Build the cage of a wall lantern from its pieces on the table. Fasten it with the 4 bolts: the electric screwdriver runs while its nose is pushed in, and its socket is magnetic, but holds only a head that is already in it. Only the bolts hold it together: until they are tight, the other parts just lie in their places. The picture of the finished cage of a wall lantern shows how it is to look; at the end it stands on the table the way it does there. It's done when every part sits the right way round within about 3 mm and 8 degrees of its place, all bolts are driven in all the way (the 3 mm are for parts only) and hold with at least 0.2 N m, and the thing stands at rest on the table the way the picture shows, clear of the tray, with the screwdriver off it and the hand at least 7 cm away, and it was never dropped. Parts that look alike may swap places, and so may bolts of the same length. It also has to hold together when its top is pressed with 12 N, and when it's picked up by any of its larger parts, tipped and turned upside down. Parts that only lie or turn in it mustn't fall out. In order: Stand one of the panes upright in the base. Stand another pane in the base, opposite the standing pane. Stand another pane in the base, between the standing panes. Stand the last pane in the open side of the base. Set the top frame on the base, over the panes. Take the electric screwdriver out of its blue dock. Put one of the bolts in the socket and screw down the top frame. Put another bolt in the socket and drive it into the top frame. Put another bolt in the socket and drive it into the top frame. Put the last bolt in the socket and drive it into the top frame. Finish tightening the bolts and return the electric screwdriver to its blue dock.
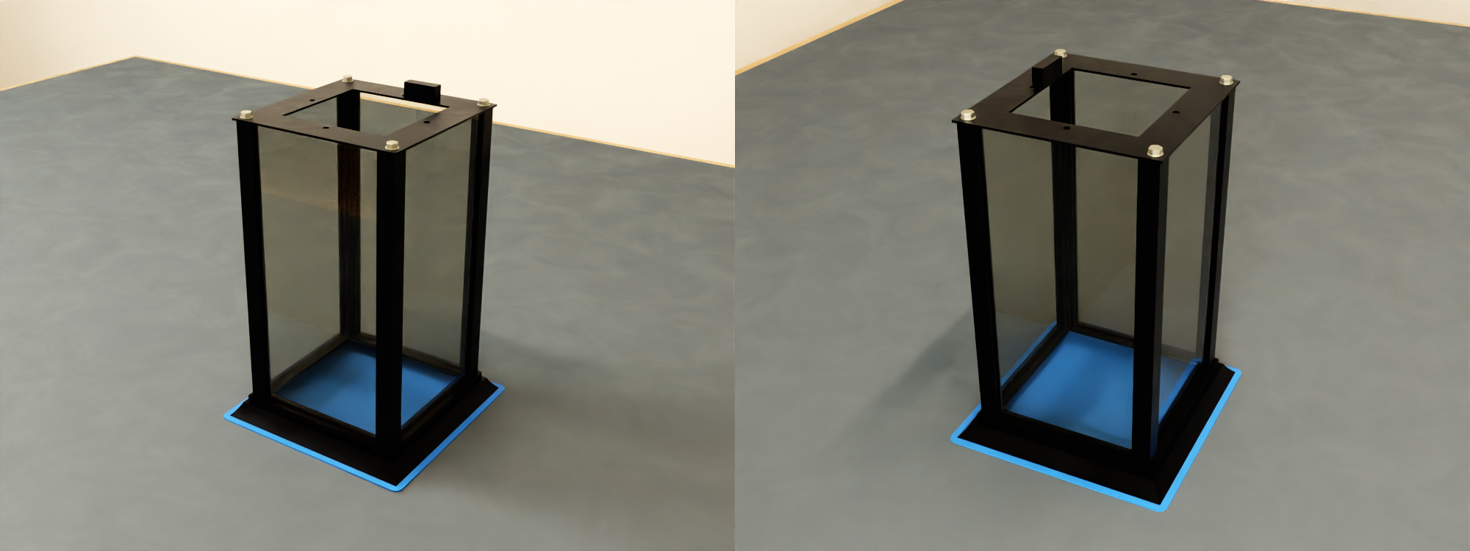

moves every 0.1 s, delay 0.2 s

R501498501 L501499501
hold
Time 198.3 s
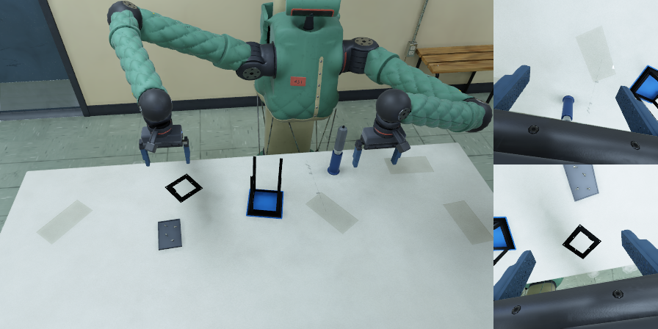C545 R439706456499600501401499489110e395645576 L597706454498600499400497492110e695704514

hold
hold
L501498502
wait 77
L501499501
R501499502
hold
Re502494491 Le498499498
hold
Re501489490 L501499502e500496499
Re501490490
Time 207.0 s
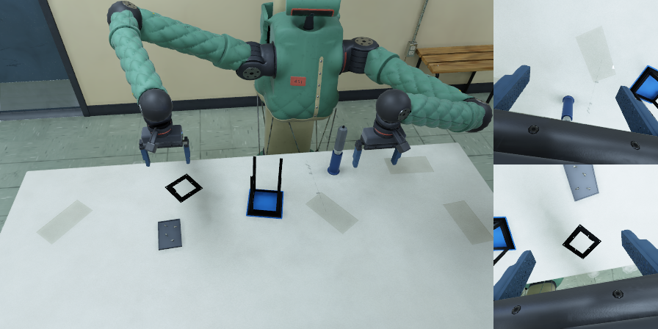C545 R439706456499600501401500489110e395645576 L597706454498600499400498492110e695704514

Re501487490
Re501489490
Re501487489 Le499494499
R501498501e501485489 Le500494499
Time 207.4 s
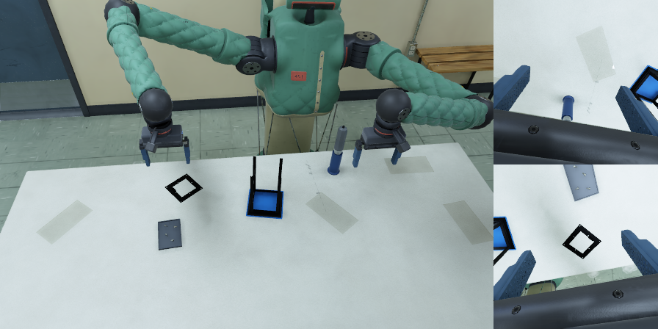C545 R439706456499600501401499489110e394641575 L597706454498600499400497492110e696701515

Re502485489 Le500493500
Re502485489 Le500493500
Re501485488 Le499493500
Re501484488 L501499501e499492500
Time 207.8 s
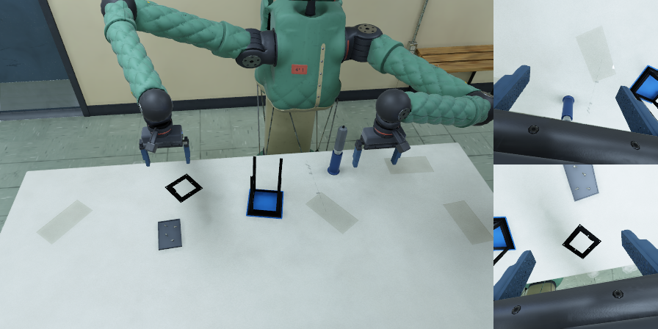C545 R439706456499600501401499489110e393635574 L597706454498600499400497492110e698697515

Re502483488 Le500491500
Re502483487 Le500491500
Re502483487 Le499492500
Re502483487 Le499491500
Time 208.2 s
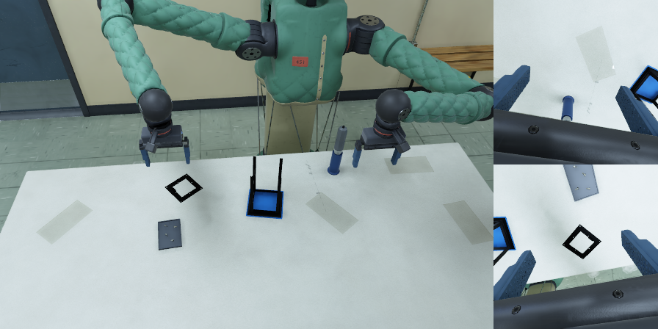C545 R439706456499600501401499489110e392628573 L597707454498600499400497492110e699693516

Re502483487 Le498491500
Re503485487 Le498492500
Re503485487
Re503486487
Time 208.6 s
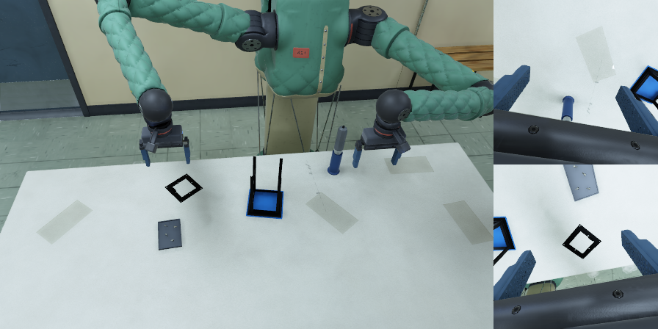C545 R439706456499600501401499489110e391621571 L597707454498600499400498491110e700688517

Re504487487 L501498501
Re504488488
hold
Re504490488 Le497496499
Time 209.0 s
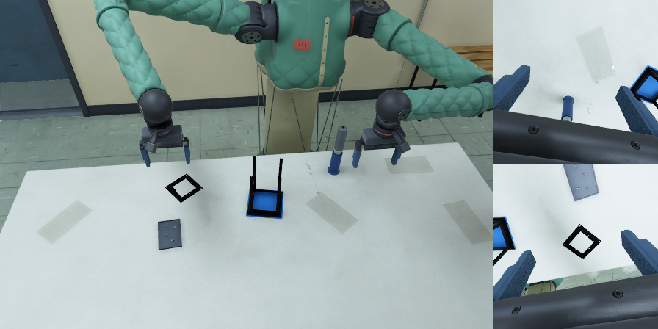C545 R439706456499600501401499489110e390616569 L597707454498600499400498492110e701684518

R500497502
Re504491488
R501498502 L501499502
hold
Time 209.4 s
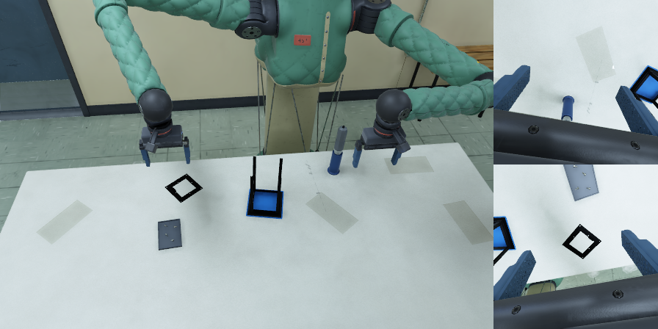C545 R439706456499600501401499489110e390612568 L597706454498600498400497492110e701681519

hold
hold
hold
hold
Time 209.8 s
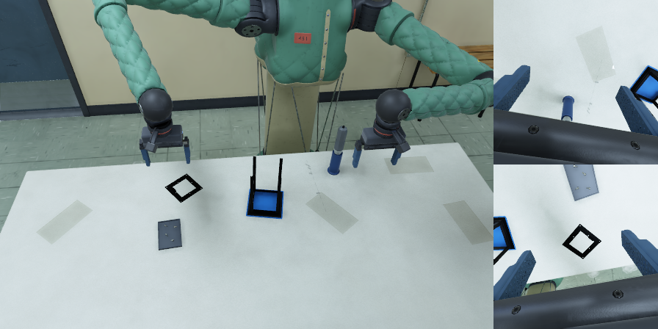C545 R439706456499600501401499489110e390611568 L597707454498600499400497492110e702681519

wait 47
B500499500
B500493500
B500485500
B500476500
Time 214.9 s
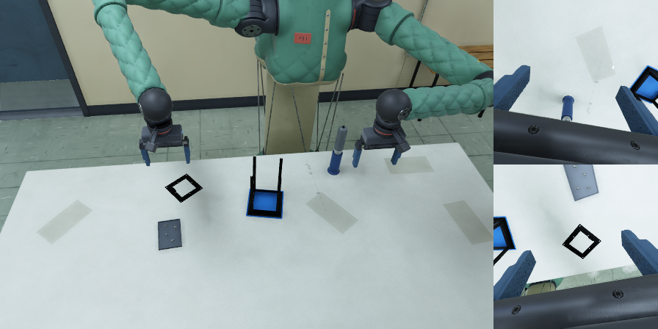C545 R439706456499600501401499489110e390611568 L597706454497600499400497492110e701680519

B500468500
B500461500
B500456499
B500451499
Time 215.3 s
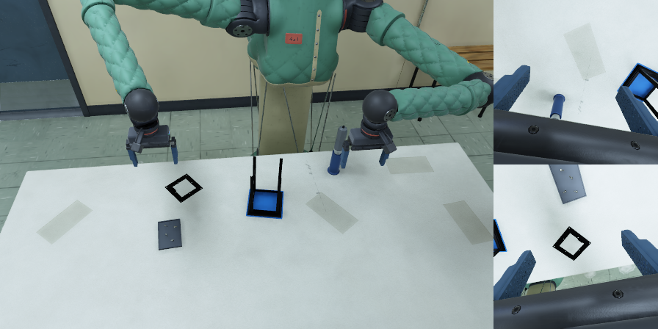C545 R427706455499600501401499489110e380611567 L585706453497600499400497492110e691680518

B500450500
B500450500
B500450499
B500453499
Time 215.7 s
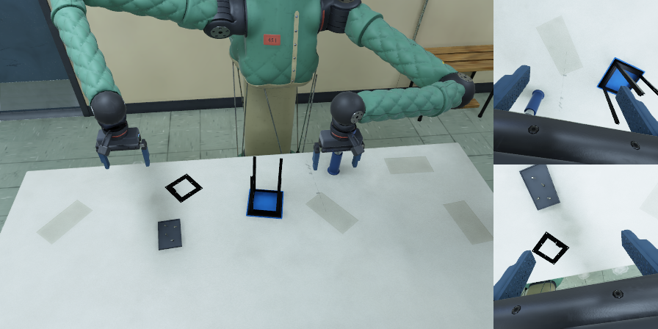C545 R406706453500600501401500489110e360611566 L564706451498600499400498492110e671680516

B500457499
B500464500
B500470500
B500480499
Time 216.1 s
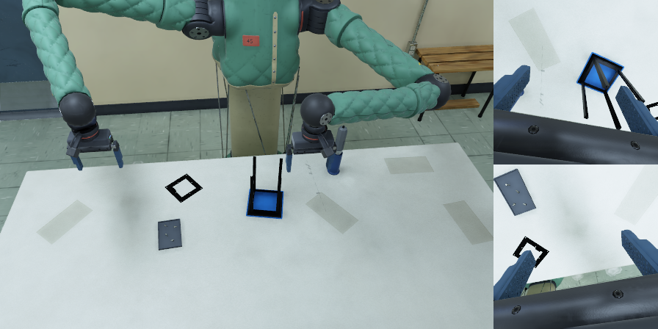C545 R386706452499600501401500489110e340611564 L544706449498600499400498492110e652681515

B500489499
hold
hold
hold
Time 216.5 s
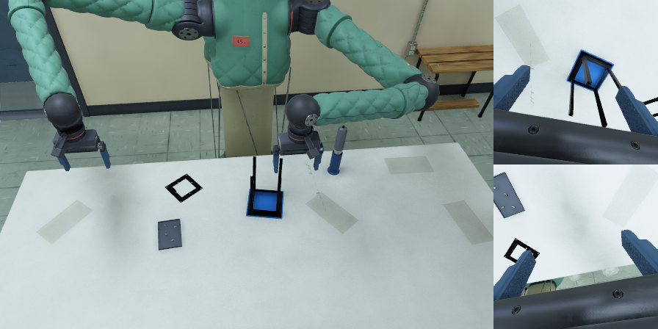C545 R379706451499600501401500489110e331610563 L537706448498600499400498492110e643681514

hold
hold
hold
hold
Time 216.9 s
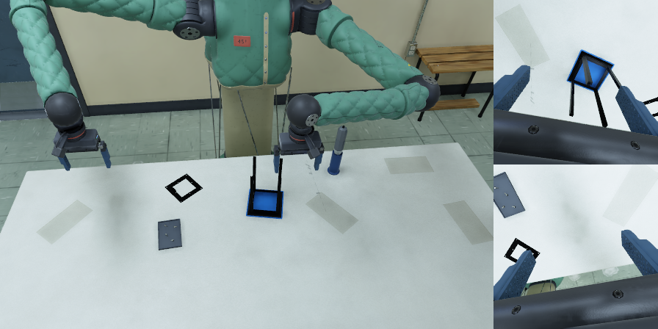C545 R379706451499600501401499490110e330611563 L537706448498600499400497492110e642681513

hold
hold
hold
hold
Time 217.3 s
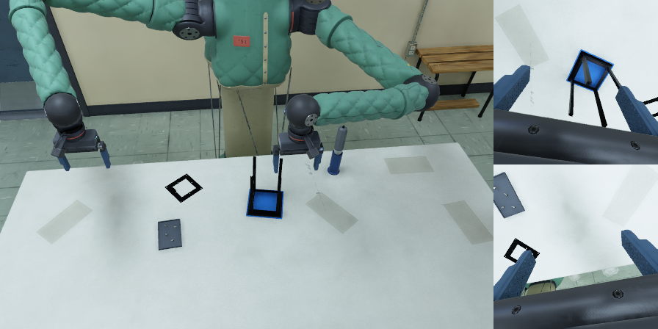C545 R379706451499600501401499489110e330611563 L537706448498600499400497492110e642680513

hold
hold
hold
hold
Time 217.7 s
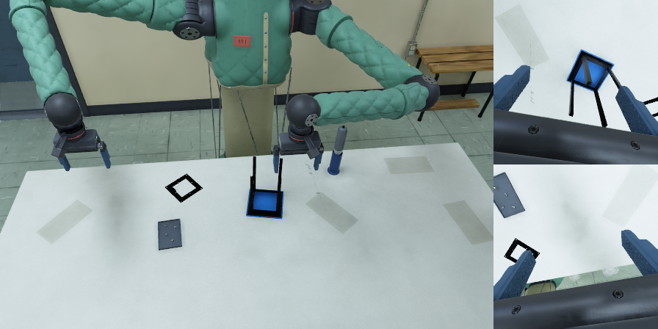C545 R379706451499600501401500489110e331611563 L537706448498600499400498492110e642680513

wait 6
R500498502
R498497503500501500500
R497497504499502499500
R496497505499502499500
